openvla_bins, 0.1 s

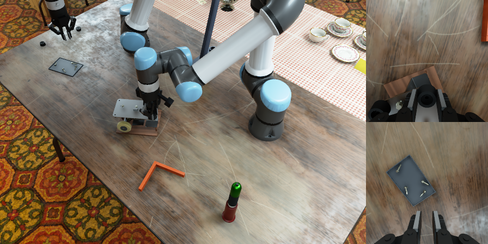R -547 -409 1494, 1 63 78, 84 -42 33, 16. L -121 -38 1274, 2 63 77, -46 69 -55, 27. Camera 1859, 0 -63 -78

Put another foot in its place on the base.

128 128 128 128 128 128 49 128 129 128 128 128 128 3
